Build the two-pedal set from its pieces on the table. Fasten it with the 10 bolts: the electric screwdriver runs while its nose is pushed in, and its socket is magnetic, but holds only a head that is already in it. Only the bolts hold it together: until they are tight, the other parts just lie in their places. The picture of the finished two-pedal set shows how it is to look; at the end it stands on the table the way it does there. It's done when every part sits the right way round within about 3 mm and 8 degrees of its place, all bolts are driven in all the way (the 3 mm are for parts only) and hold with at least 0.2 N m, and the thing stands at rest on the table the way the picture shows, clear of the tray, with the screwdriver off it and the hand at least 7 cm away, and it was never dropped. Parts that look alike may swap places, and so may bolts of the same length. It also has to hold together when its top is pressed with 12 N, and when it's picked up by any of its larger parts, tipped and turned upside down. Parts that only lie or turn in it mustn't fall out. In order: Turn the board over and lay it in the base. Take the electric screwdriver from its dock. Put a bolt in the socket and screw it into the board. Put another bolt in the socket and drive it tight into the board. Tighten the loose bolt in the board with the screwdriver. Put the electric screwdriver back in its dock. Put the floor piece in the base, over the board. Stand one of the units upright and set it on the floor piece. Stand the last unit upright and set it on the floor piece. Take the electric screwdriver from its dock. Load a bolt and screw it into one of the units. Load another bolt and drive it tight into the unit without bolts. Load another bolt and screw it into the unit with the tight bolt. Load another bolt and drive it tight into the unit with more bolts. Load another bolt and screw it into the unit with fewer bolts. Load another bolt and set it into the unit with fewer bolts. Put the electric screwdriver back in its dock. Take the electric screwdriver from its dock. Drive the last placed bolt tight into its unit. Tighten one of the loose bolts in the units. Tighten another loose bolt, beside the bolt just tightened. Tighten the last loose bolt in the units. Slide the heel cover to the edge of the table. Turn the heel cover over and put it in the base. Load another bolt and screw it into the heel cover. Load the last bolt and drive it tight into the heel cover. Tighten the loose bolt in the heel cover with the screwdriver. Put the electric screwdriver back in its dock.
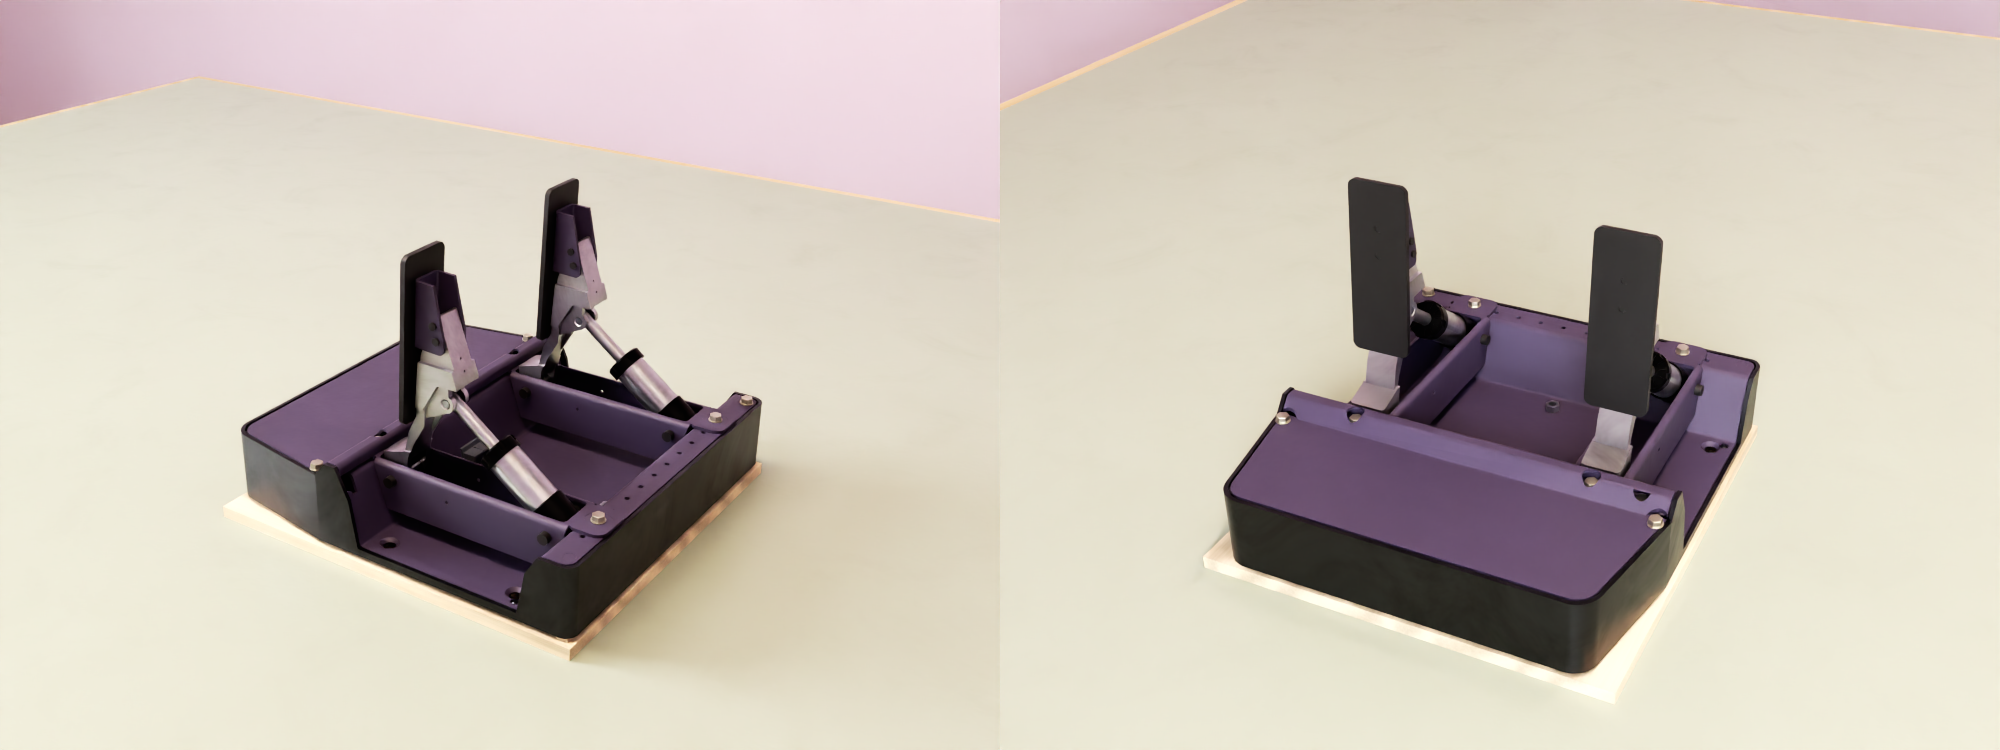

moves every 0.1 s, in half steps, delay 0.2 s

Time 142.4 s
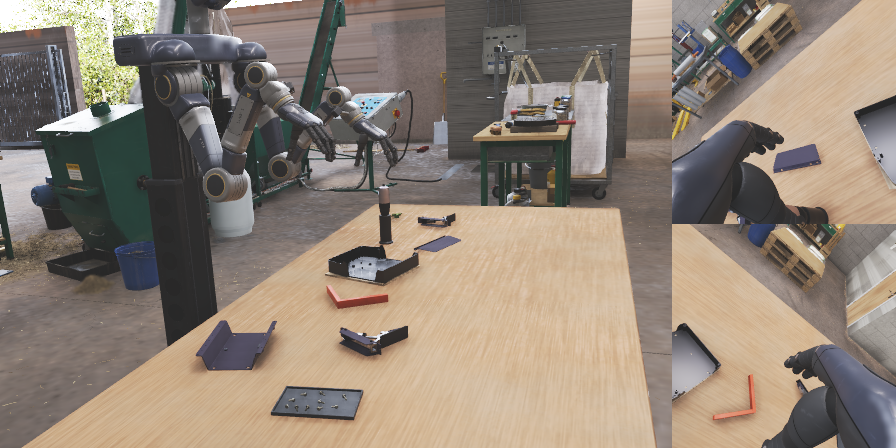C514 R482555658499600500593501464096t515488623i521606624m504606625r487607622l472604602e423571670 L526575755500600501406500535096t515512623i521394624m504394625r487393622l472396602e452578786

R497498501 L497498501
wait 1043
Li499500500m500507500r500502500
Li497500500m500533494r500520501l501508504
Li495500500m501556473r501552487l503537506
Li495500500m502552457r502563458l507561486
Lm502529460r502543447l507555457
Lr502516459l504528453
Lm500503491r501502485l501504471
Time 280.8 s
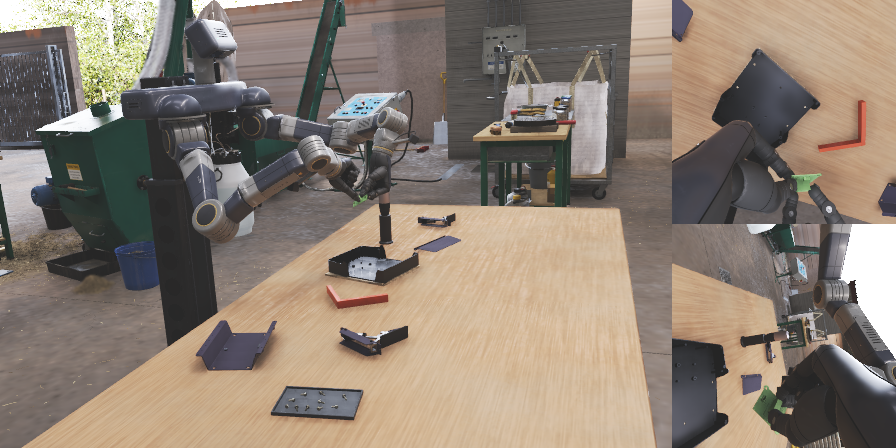C514 R509586682560576526486478596004t515531624i516557625m506544573r490540565l479539559e420589642 L515588687432543440469410470000t515460624i517450625m506455563r490457556l478459551e504556778

Rm500500497r500500497l501501498
Rm500500497r500500497l501501498
Rm500500497l500500498
Rt500505499i500497499m500500497r500501498l500500498
Rm500500497
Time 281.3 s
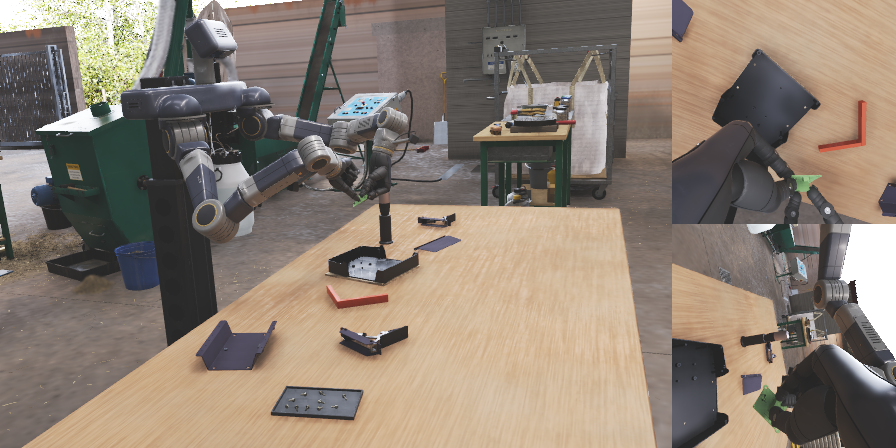C514 R509586682560576526486478596001t516533624i517555624m506544568r491540560l479540555e420589642 L515588687432543440469410470000t515460624i517450625m506455563r490457556l478459551e504556778

Rl500501498
Rr499501499
Rr499501499 Lt502494498i501504499
Rr499501499 Lt500501500i500499500
Rr500501499 Lt500502500i500498500
Lt500503500i499498501
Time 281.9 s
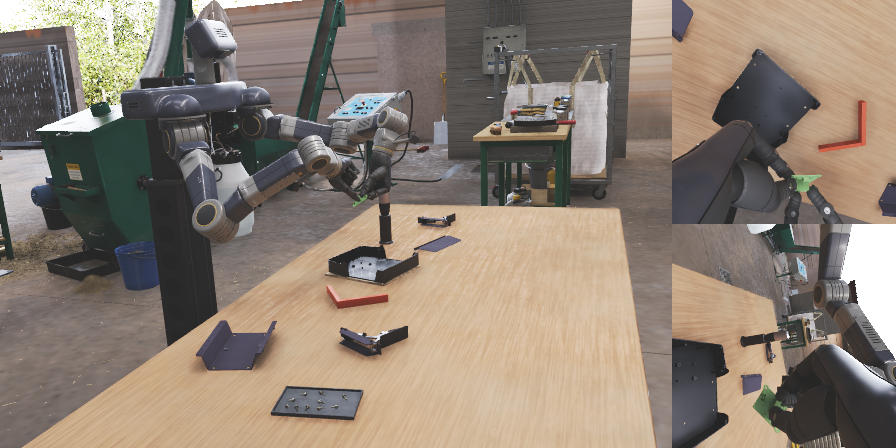C514 R509586682560576526486478596001t516533624i516555624m507544565r490541558l479541552e420589642 L515588687432543440469410470000t515460624i517449625m506455563r490457556l478459551e504556778

Lt500503500i499496501
Rt500506498 Li499496501
Rt500503499i500498499 Lt500502500i499497501
Ri500499500 Li500499500
Ri500499500 Lt500505500i499493499m500501505r500500503l501502502
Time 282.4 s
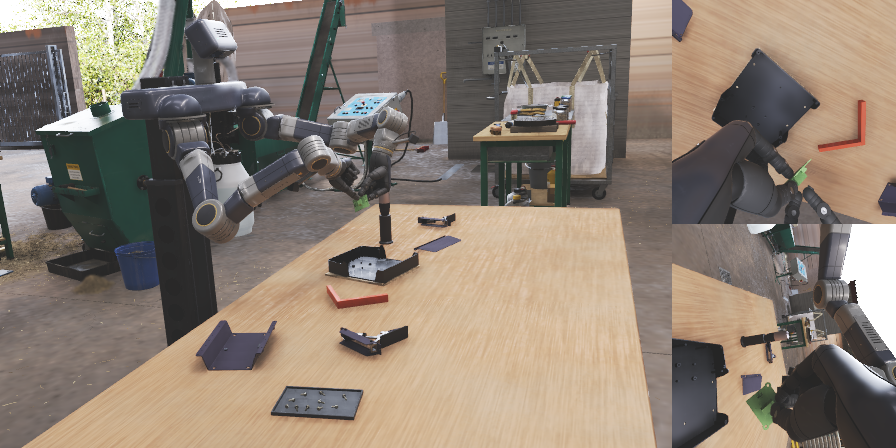C514 R509586682560576526486478596000t516538622i517553623m507544565r490542557l478541552e420589642 L515588687432543440469410470000t515465624i516445627m506455563r490457556l478459551e504556778

Lt500503500i499494499m500500506r500502506l500502505
Rt500501500i500498500 Lt501500500m500500506r500501504
Lm500502504r500502505
L497498501i500499500m500502504r500501504l501500502
Rt500502500 Lm500501504r500502503
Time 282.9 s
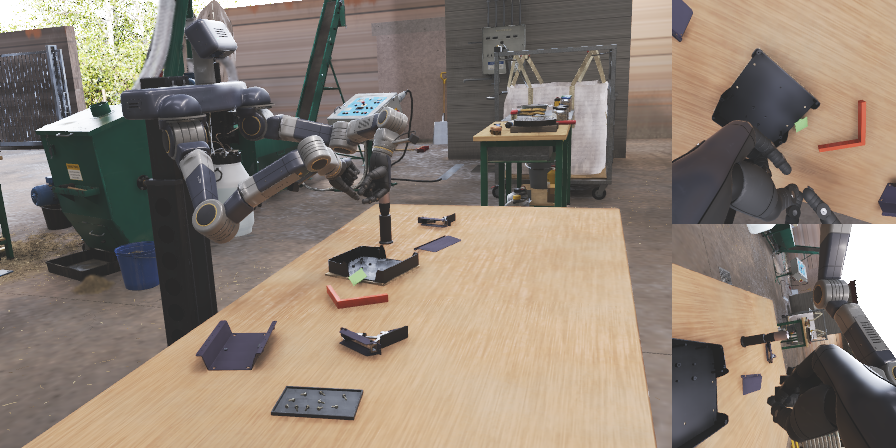C514 R509586682560576526486478596000t515538623i517552624m507544565r490542557l478541552e420589642 L515588687432543440469410470004t515467624i516440625m506456570r490458561l478461555e504556778

Ri500498500 Lr500501503l500500502
Ri500498499 Lr500500502l500500502
Rt500503499i500497499 Lm500499501
L499498502t500501501l500500502
L502496501498502499500
L508490507
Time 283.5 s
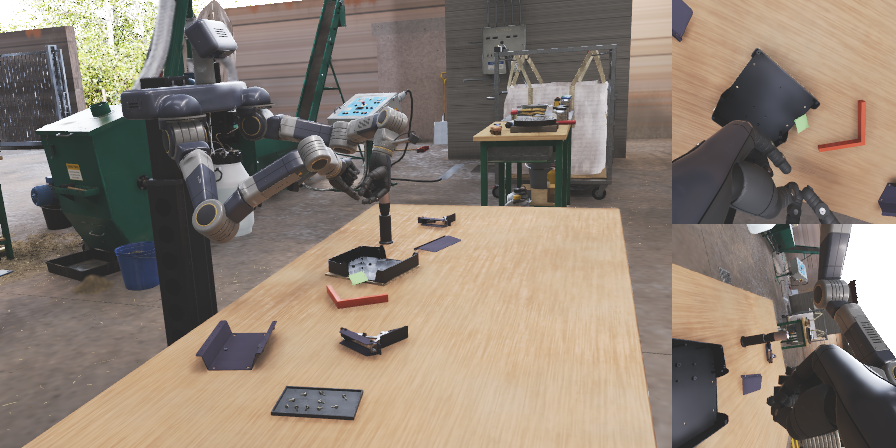C514 R509586682560576526486478596000t515539623i517551624m506544565r490542557l478541552e420589642 L515588687432543440469410470003t515466624i516439625m506456574r490460566l478461559e504556778

L516486514t500503500i500497500l501500500
L527480526
L533476533
L531478532t500502500i499498500
L524482527
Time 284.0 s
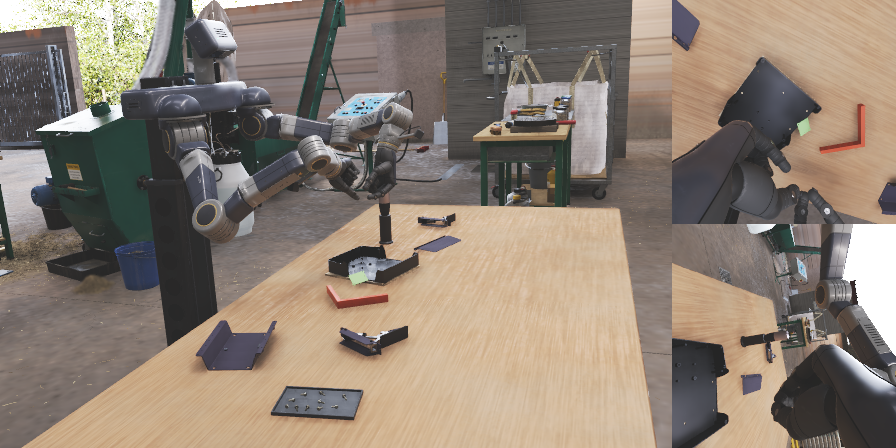C514 R509586682560576526486478596000t515539623i517551624m506544565r490542557l478541552e420589642 L521584691432543440469410471008t515470625i516437625m506456574r490460566l479461559e504553779

L514490515
hold
L497498501
hold
hold
hold
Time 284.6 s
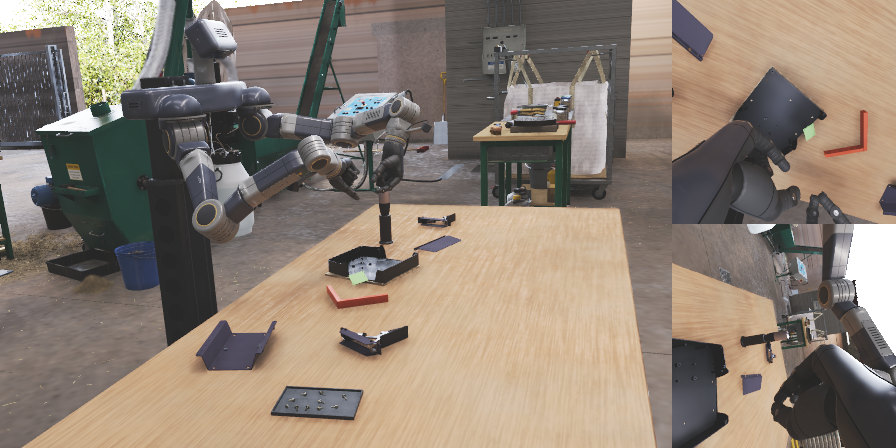C514 R509586682560576526486478596000t515539623i517551624m506544565r490542557l478541552e420589642 L525581695432543441469410471009t515471625i515436625m506456574r490460566l479461559e505552780

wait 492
R497498501499504502500t501506498i501494498
R497498503501512509500t501511496i502489495m500501499
R497500503503524516500i502490496
R495502502502536524500t501505499i501497499m500500502r500499502l500500501
R495502502503544528500t500497501i499507501m500499504r500499504l500499503
R494502504502548530500t500493502i498511502m500500506r500499508l501498507
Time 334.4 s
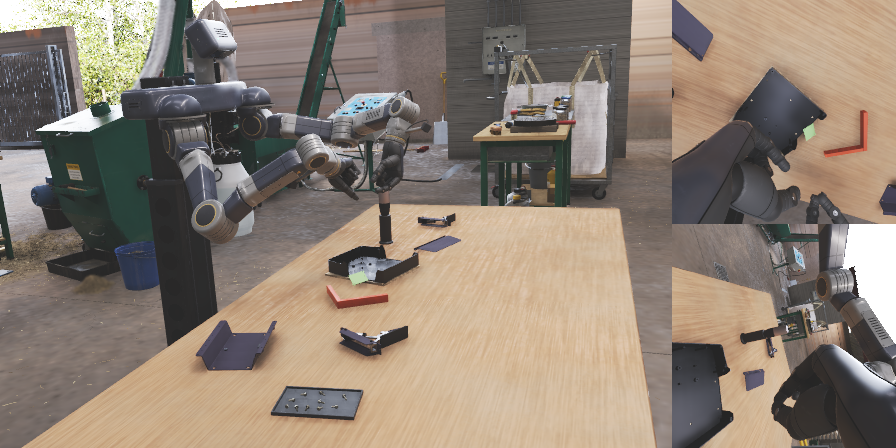C514 R508586682557579521497476597000t515540623i517550624m506545564r490542557l478541552e419590642 L525582695432543441469410471009t515471625i515436625m506456574r490460566l479461559e505552780

R494504504505548529500t500490501i498512501m500500506
R495506502506548525500m500501504l500499504
R496508501507550523500i499505500m500500502r500500502l500500502e498496495
R494510500505552521500m500500502
R494512500507552517500
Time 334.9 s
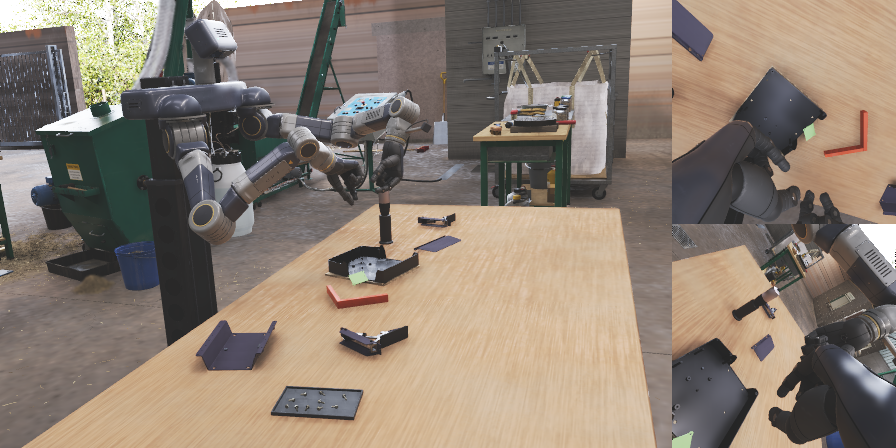C514 R507589682537593502549479585008t515531624i515563625m507545572r490541565l479539559e417590641 L525582695432543441469410471009t515471625i515436625m506456574r490460566l479461559e505552780

R493516502508554513500
R493518502506556513500m500499501
R493518502507556511500
R491520501507556509500
R491522501507556505500
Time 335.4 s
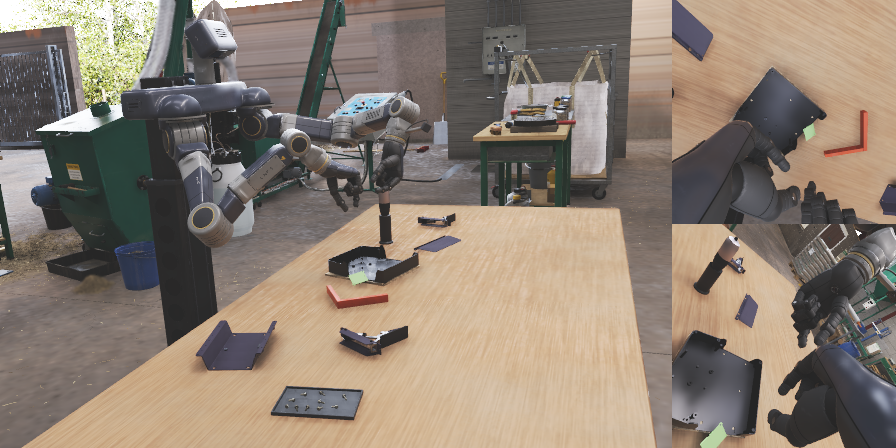C514 R505593681522597494583485553009t515530624i515564625m507544574r490541566l479539560e417592643 L524581695432543441469410471009t515471625i515436625m506456574r490460566l479461559e505552780

R491522501506556502500
R491524501506556500500e502522526
R492526499506554494500
R490528499504552489500
R487530500503550484500
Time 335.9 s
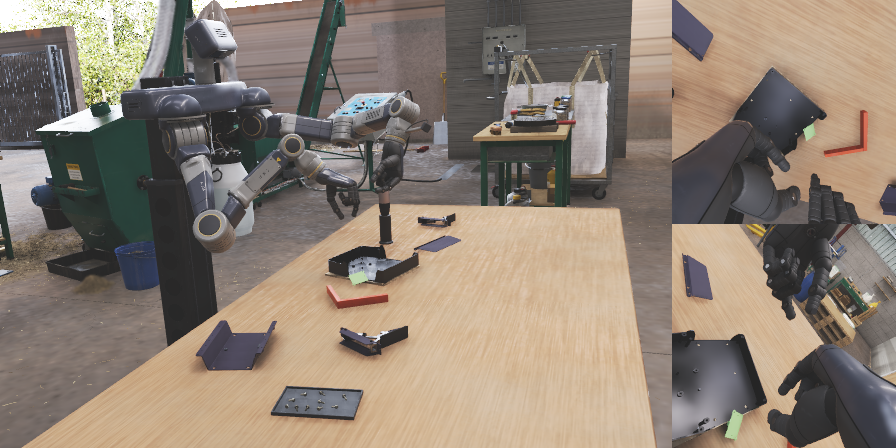C514 R503600680514599491599486497009t515530624i515564625m507544574r490541566l479539560e416600652 L525581695432543441469410471009t515471625i515436625m506456574r490460566l479461559e505552780

R485532499502548477500
R484538499499548472500e444544563
R484544499499548466500
R484544497499544466500
R487532500498528474500
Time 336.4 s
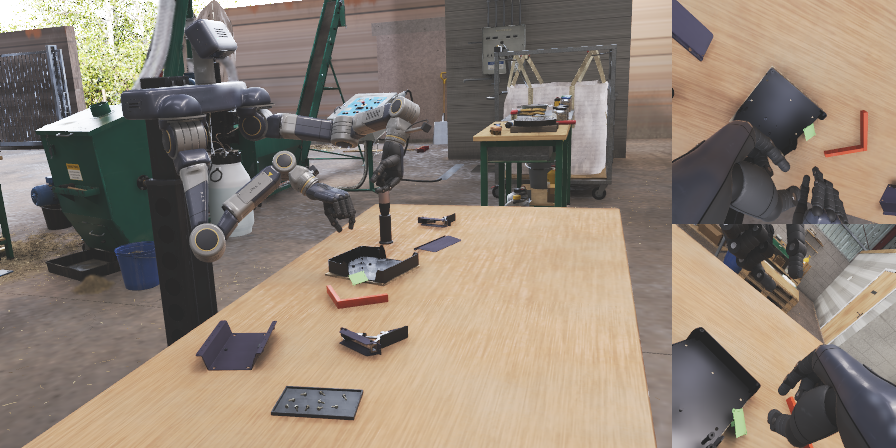C514 R500609679528595485582468453009t515530624i515564625m507544574r490541566l479539560e402612669 L525581695432543441469410471009t515471625i515436625m506456574r490460566l479461559e505552780

R490522499498514482500e453514558
R492518497499510485500
R494518500499510485500
R493518502500510483500
R489532501498510474500
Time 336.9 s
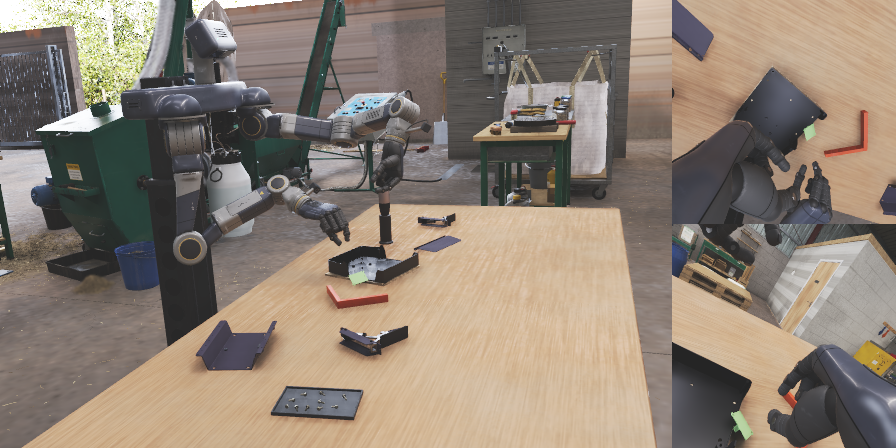C514 R498617679544587478562453437009t515530624i515564625m507544574r490541566l479539560e390616682 L525582695432543441469410471009t515471625i515436625m506456574r490460566l479461559e505552780

R484550497498508463500
R482552496498504463500
R485544499500502468500
R490528503501500479500
R495512502501500492500
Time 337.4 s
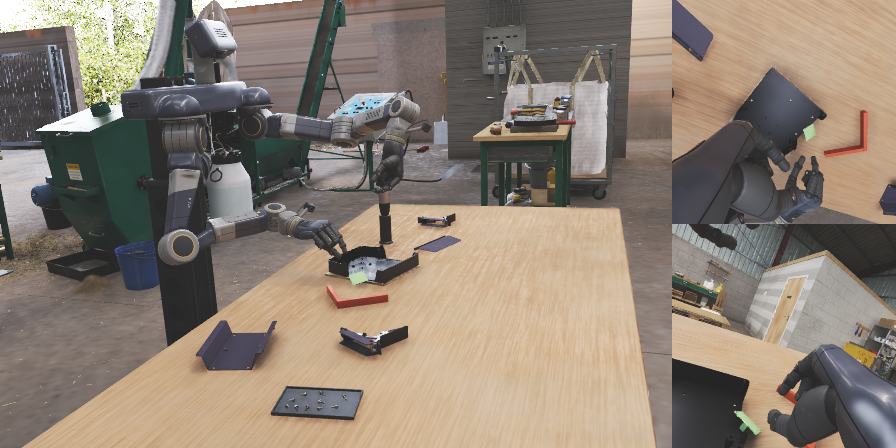C514 R496627678565571473542437435009t515530624i515564625m507544574r490541566l479539560e388610662 L525582695432543441469410471009t515471625i515436625m506456574r490460566l479461559e505552780

hold
hold
R499498502
hold
hold
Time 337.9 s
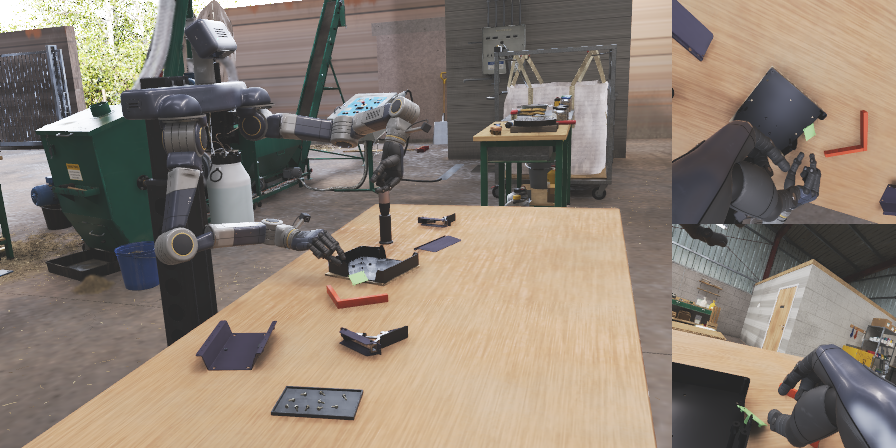C514 R496629678569567473538435435009t515530624i515564625m507544574r490541566l479539560e388609661 L525582695432543441469410471009t515471625i515436625m506456574r490460566l479461559e505552780

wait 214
R500504500
R500516500
R502528501
R504540501503500499500
R506538500e500508517
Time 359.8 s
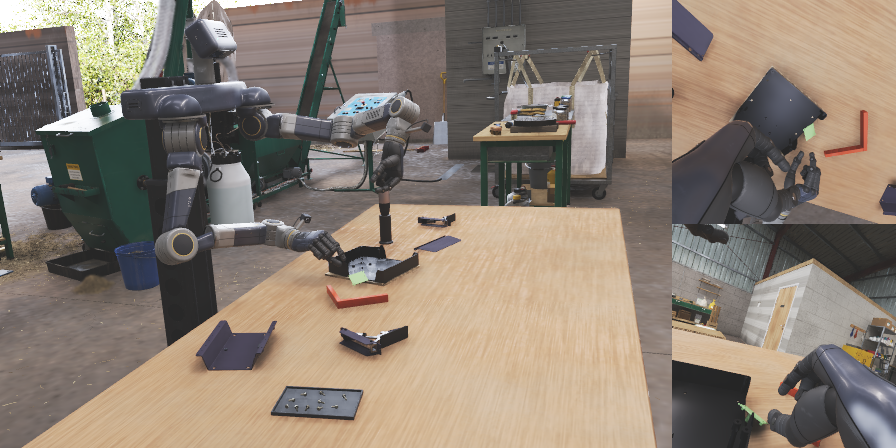C514 R496632678569567473538435435009t515530624i515564625m507544574r490541566l479539560e388610662 L525582695432543440469410471009t515471625i515436625m506456574r490460566l479461559e505552780

R511526498
R515514494
R516504495
R515502494
R515504494
